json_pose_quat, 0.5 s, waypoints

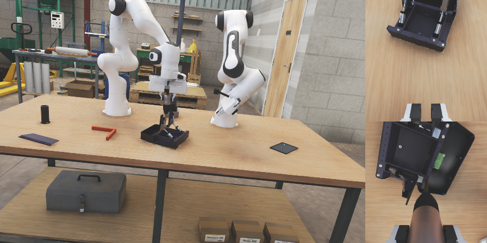R 383 -20 210, 2 0 -100, -1 -100 0, 36. L 451 253 177, -1 -64 -77, -100 2 0, 11. Camera 1781 46 527, -95 2 -30, -1 99 10
{"right": {"position": [0.383, -0.020, 0.210], "rotation": [0.001, 1.000, -0.005, 0.009], "gripper": 0.036}, "left": {"position": [0.451, 0.253, 0.177], "rotation": [0.243, 0.657, -0.672, 0.238], "gripper": 0.011}}

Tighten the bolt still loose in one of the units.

{"right": {"position": [0.383, -0.020, 0.212], "rotation": [0.002, 1.000, -0.005, 0.009], "gripper": 0.027}}
